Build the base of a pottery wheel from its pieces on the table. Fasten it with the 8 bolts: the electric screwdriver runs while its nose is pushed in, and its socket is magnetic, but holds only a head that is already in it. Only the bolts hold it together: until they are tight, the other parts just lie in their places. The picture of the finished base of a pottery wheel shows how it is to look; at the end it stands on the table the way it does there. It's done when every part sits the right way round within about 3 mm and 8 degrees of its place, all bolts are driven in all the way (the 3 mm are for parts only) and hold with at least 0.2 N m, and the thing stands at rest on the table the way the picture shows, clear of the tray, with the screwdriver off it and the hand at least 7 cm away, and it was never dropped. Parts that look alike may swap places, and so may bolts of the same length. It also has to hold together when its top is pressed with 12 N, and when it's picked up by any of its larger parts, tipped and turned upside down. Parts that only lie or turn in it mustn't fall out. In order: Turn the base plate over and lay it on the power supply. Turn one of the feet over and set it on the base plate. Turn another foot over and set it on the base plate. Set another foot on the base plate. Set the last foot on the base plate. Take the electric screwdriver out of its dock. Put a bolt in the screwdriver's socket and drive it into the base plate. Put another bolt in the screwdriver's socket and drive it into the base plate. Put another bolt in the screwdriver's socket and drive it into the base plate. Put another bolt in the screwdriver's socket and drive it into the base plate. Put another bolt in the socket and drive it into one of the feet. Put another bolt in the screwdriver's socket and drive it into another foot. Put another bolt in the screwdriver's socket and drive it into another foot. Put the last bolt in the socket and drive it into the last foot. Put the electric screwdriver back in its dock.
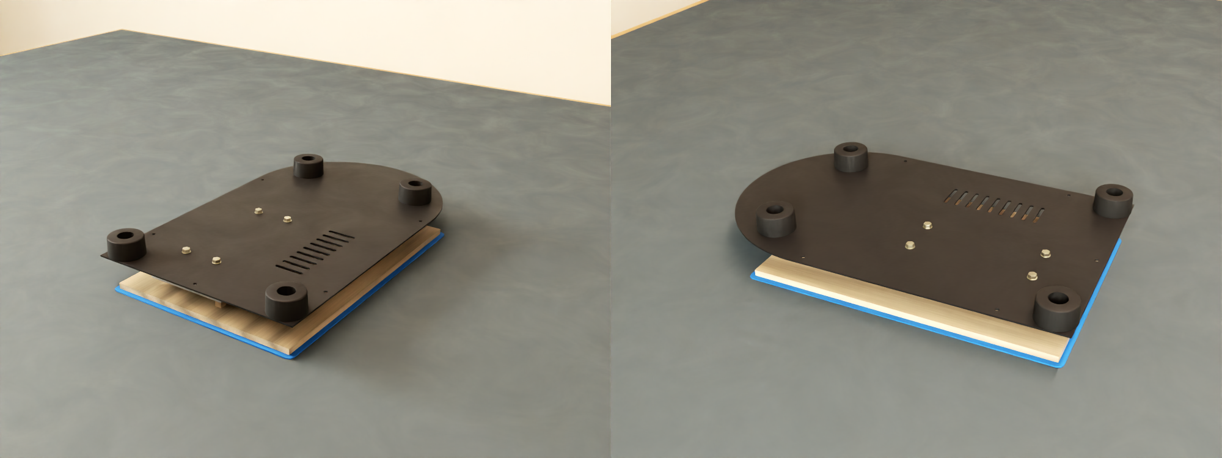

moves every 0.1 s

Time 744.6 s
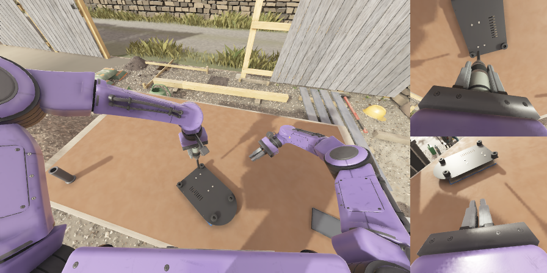C550 R561666346422551465458498591010e600589296 L492629329506600502405506471034e427532293

L438495497500503495500e436504478
L438492499500503496500
L438490500500503496500
L438487502500504496500e442514467
L438485503500504497500
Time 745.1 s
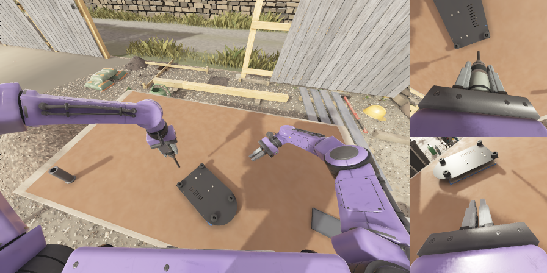C550 R561666346422551465458498591010e600589296 L466625329514599502404514475034e401534282

L438483505500504497500
L438481507501503498500e457521464
L438481509501503498500
L438481510500503498500
L439482510500503499500
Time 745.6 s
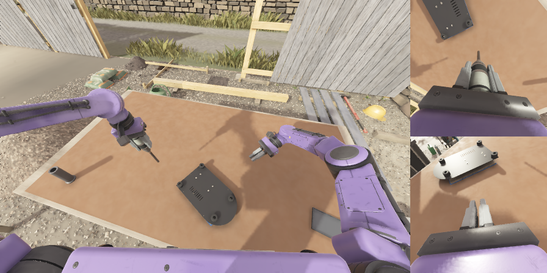C550 R562666346422551465458498591010e601589296 L441618332518598502404518480034e383543267

L440480510500502499500e479520476
L439479510500502500500
L438479510500502500500
L438479510500503501500
L438479509500503501500e491512489
